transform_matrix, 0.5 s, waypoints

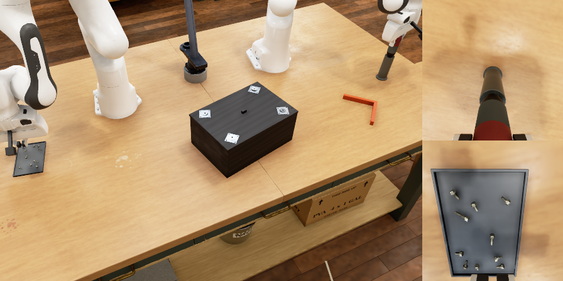R 180 -724 61, -5 1 -100, -21 -98 0, 7. L 350 737 182, 0 1 -100, 25 -97 -1, 36. Camera 1279 -528 998, -64 30 -71, 43 91 0
right matrix: 0.977 -0.208 -0.050 0.180 -0.208 -0.978 0.010 -0.724 -0.051 0.000 -0.999 0.061; gripper: 0.007
left matrix: 0.968 0.251 -0.001 0.350 0.251 -0.968 0.005 0.737 0.000 -0.005 -1.000 0.182; gripper: 0.036

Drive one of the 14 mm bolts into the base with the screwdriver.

right matrix: 0.976 -0.212 -0.050 0.182 -0.211 -0.977 0.012 -0.725 -0.051 -0.001 -0.999 0.036; gripper: 0.009
left matrix: 0.965 0.262 -0.008 0.350 0.262 -0.965 -0.004 0.737 -0.008 0.001 -1.000 0.182; gripper: 0.000
